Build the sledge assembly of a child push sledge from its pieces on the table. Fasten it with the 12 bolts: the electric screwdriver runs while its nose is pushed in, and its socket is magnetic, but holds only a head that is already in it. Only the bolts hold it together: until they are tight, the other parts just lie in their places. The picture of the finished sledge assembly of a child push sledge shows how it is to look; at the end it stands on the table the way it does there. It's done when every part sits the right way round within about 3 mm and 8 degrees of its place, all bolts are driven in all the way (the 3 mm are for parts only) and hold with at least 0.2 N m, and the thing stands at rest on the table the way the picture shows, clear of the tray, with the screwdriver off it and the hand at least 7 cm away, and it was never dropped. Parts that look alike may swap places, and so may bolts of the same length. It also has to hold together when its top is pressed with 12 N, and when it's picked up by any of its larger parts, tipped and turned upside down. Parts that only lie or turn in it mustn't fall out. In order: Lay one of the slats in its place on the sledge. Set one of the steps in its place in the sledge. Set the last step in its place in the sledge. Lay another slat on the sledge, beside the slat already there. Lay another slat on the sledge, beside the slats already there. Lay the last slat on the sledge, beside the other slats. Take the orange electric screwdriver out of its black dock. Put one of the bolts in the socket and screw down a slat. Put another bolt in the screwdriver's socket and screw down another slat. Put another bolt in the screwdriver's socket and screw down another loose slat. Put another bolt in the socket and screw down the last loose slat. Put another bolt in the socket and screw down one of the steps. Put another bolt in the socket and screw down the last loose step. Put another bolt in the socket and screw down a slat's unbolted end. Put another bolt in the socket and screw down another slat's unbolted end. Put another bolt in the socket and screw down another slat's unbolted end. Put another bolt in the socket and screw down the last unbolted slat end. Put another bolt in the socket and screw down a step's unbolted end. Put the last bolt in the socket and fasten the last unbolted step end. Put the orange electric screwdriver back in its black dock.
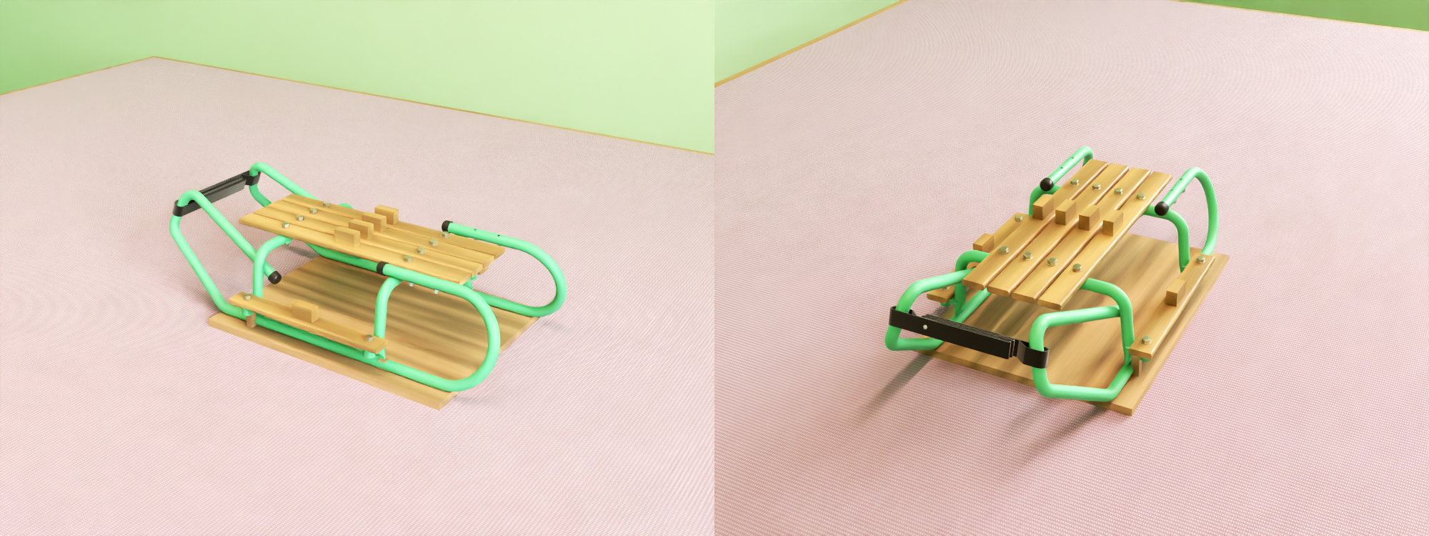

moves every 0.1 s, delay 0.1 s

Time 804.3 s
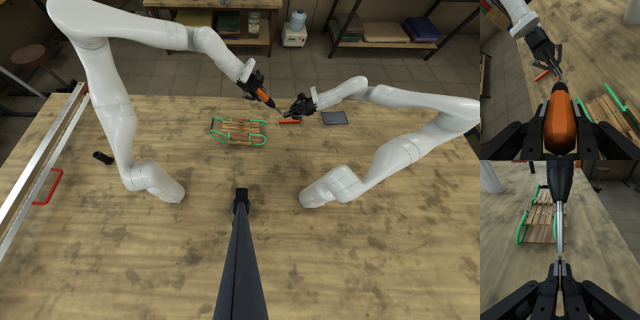C566 R560676396420560502503500600002e675607336 L525642397568574499458537417033e400559372

R497497500500500499500
R499497501
R499498501
hold
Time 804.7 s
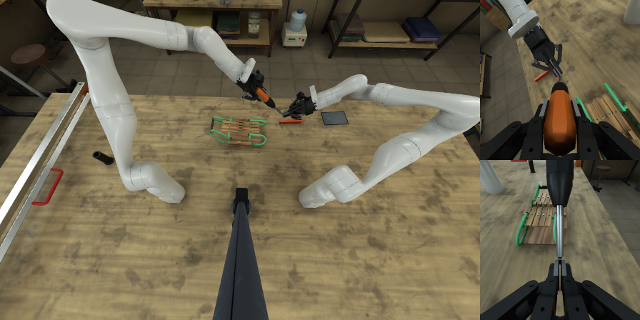C566 R560675396420561502503500600002e674605337 L525642397568573499459537417033e400559372

R498499500
L500500500
R498500500500500499500
R498499500500500495500
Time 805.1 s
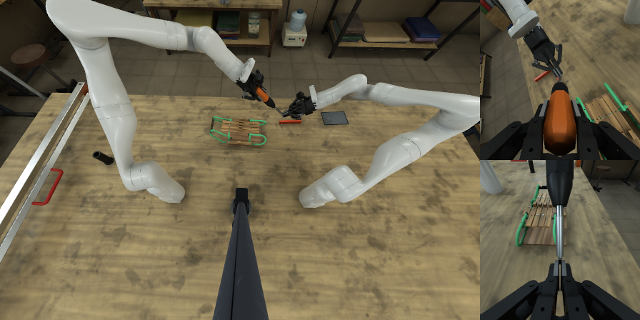C566 R559675396421561503503500600002e674604338 L525642397568573499459537417033e400559372

R499498500500500490500
R500497500499500486500
R500497499499500484500
R500496499500500484500
